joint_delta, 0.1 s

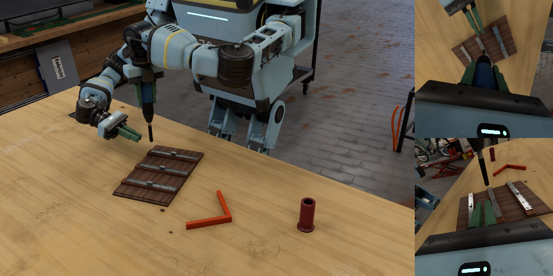R joints 49 33 -46 82 -63 73 -88, 428 -85 107, -25 92 -31, 97 25 -2, 7. L joints 102 10 -81 97 85 -99 -28, 425 -18 261, 0 0 -100, -92 39 0, 35. Torso joints 472. Base. Camera 1262 930 836, -66 -56 -50, -63 78 -3

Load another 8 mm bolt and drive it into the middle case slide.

R498572491557471503543502 L485536488535490514569465
